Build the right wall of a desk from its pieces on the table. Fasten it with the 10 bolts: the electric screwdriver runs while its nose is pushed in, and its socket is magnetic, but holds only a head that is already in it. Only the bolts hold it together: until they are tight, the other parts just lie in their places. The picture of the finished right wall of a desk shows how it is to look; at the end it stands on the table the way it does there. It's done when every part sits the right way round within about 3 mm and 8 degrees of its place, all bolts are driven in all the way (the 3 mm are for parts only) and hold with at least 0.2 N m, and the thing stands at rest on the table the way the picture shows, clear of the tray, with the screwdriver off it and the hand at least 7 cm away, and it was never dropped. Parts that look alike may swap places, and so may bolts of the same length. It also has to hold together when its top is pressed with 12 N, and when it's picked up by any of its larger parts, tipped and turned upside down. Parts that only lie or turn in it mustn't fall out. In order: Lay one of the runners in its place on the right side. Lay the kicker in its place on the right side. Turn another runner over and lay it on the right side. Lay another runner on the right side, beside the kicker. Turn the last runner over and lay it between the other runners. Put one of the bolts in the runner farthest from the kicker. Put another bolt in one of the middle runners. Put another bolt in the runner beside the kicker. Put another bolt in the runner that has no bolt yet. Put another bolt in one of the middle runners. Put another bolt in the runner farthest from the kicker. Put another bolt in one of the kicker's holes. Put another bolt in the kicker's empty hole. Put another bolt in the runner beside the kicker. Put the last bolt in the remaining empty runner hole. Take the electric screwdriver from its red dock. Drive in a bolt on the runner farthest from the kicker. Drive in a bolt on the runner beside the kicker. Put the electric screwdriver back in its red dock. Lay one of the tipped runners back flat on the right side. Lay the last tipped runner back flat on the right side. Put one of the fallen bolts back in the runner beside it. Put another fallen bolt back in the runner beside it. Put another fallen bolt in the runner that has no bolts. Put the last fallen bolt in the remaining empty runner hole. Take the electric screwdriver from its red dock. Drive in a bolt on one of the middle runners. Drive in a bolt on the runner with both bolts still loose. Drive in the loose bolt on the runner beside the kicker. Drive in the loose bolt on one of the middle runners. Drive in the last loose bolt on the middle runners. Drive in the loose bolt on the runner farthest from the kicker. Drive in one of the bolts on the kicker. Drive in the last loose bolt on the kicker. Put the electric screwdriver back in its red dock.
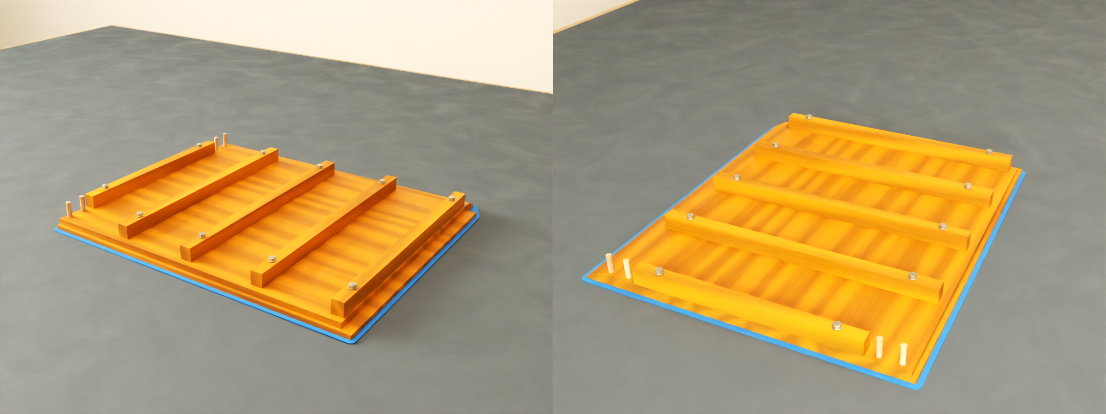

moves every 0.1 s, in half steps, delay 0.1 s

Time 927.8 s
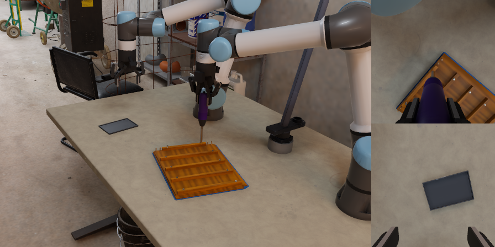C526 R445652658500600500408500461084 L524647604500600500585500447036

hold
hold
hold
hold
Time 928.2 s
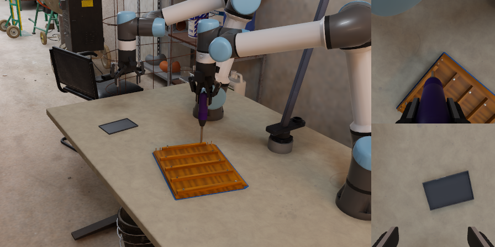C526 R445652658500600500408500461084 L524647604500600500585500447036

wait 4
L500498500
L500500500
L500502500
L500504500
L500506500
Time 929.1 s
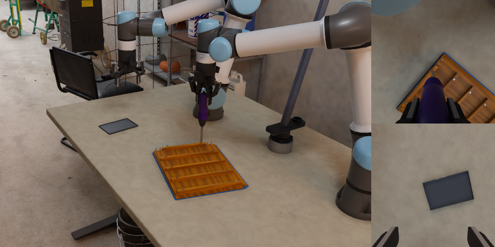C526 R445652658500600500408500461084 L524647604500600500585500447036

L501504499
L502502496503500500500
L501502492504500499500
L501502492506500500500
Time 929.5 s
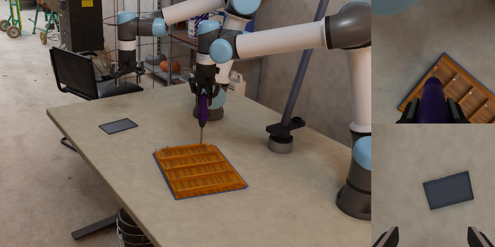C526 R445652658500600500408500461084 L524648604500600501585501447036

L501500492506500500500
L499500490507500499500
L499500490507500499500
L501500492506500500500
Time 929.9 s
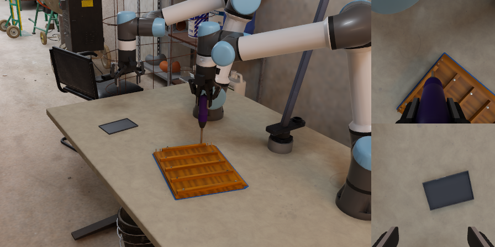C526 R445652658500600500408500461084 L524649602500600506585503447036

L501500492506500500500
L499500490507500499500
L499498490507500499500
L501498492
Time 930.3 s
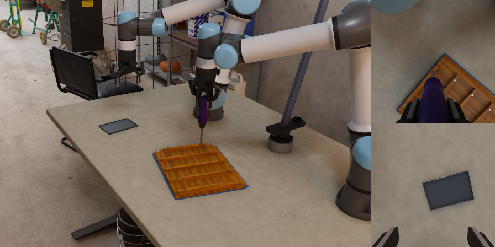C526 R445652658500600500408500461084 L524649600500599511585506447036

L500498494503500500500
hold
hold
L500496500
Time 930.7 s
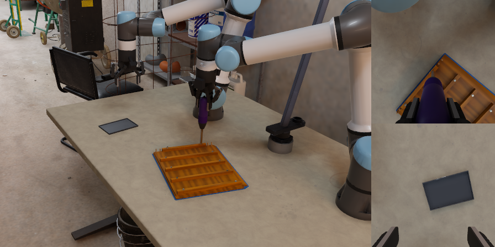C526 R445652658500600500408500461084 L524649598500599514585507447036

hold
hold
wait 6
L500494500
L499492499
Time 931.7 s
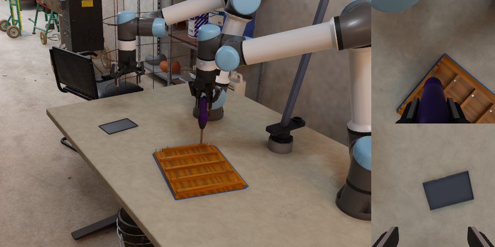C526 R445652658500600500408500461084 L524649598500599514585507447036

L499490499
L500492497
L501494499
L500494500
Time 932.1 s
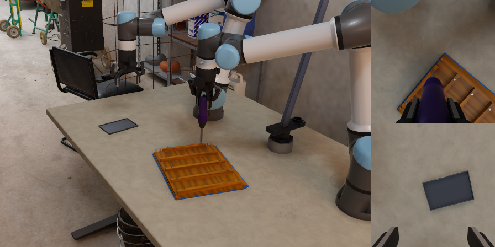C526 R445652658500600500408500461084 L524648598500599513585507447036

L500494500
hold
L500496500
hold
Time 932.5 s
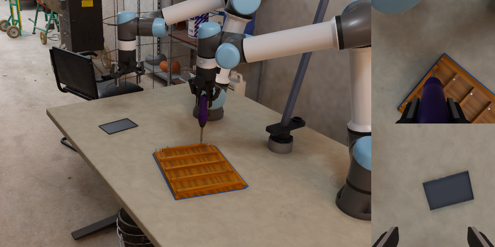C526 R445652658500600500408500461084 L524647598500599513585507447036

hold
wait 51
R501500499 L500496500
R510502494500502500500 L500492500
R521506487501504501494 L500484497
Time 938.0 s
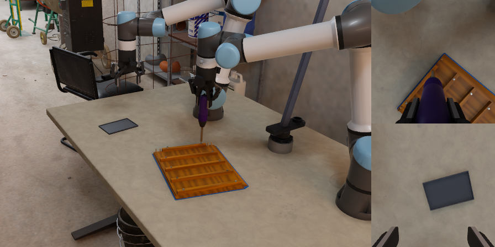C526 R445653658500600500408500461084 L524647598500599513585507447036

R536512474501506501500 L500472497
R550518463503510500487 L500462494500498500500
R564520454503512500500 L504458486500494500500
R572520449503514503493 L507460475500488500500
